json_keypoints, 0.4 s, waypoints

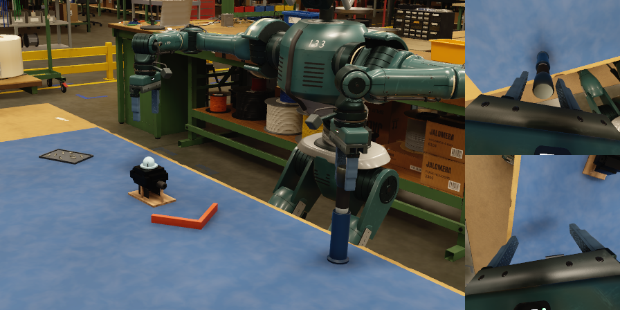R 378 -389 941, 0 0 -100, 87 50 0, 104. L 352 388 948, 0 0 -100, -50 -87 0, 57. Base. Camera 1304 1198 1377, -60 -75 -30, -79 62 2
{"right": {"points": [378.4, -388.9, 1060.7, 324.5, -419.8, 940.8, 431.8, -358.2, 940.5]}, "left": {"points": [352.5, 388.4, 1068.2, 332.9, 355.2, 948.3, 371.2, 421.6, 948.1]}, "base": [0.0, 0.0, 0.000]}

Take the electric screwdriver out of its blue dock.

{"right": {"points": [378.5, -388.8, 1060.7, 324.5, -419.8, 940.9, 431.8, -358.2, 940.5]}, "left": {"points": [350.7, 387.6, 1031.6, 332.1, 354.5, 911.5, 370.5, 421.0, 911.8]}, "base": [0.1, -0.2, 0.000]}
